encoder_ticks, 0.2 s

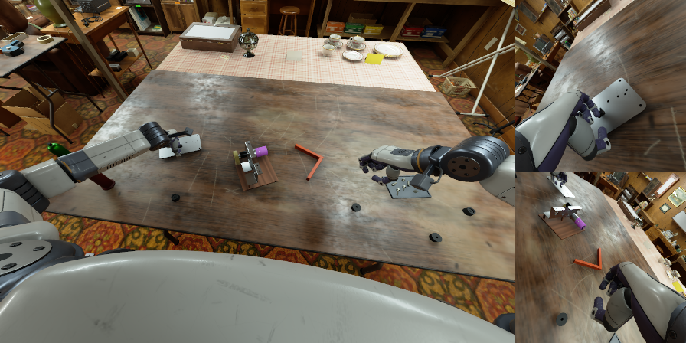R joints 48 82 -59 123 79 -47 1, 450 -290 154, 0 0 -100, 77 64 0, 6, tips 18 32 106, 18 62 108, 6 43 74, -10 40 66, -21 39 59. L joints 41 63 -62 95 31 -57 69, 569 418 19, 2 1 -100, -91 -42 -2, 11, tips 18 -29 107, 17 -66 108, 6 -44 74, -10 -40 66, -21 -39 59. Torso joints 682. Base. Head 8 57. Camera 118 9 620, 54 8 -84, 14 -99 0
2591,2977,1379,3450,2942,1510,2060,6,18,32,106,18,62,108,6,43,74,-10,40,66,-21,39,59,2512,2764,1348,3124,2404,1405,2835,11,18,-29,107,17,-66,108,6,-44,74,-10,-40,66,-21,-39,59,682,0,0,2048,2140,2697

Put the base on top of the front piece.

2592,2976,1379,3450,2942,1509,2060,7,18,31,107,18,62,108,6,43,75,-10,40,66,-21,39,59,2519,2768,1350,3129,2420,1394,2823,13,18,-29,107,16,-70,111,6,-44,75,-10,-40,66,-21,-39,59,682,0,0,2048,2140,2697
